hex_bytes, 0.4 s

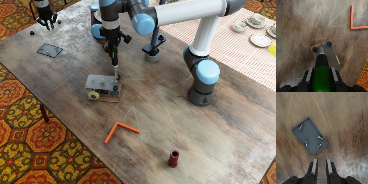R -549 908 1253, 0 100 0, 84 0 54, 16. L -118 769 868, 0 100 0, -46 0 -89, 31. Camera 1859, 0 78 63, 100 0 0

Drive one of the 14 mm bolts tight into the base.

801800800800800800CF17C97D88AA800800800FCE
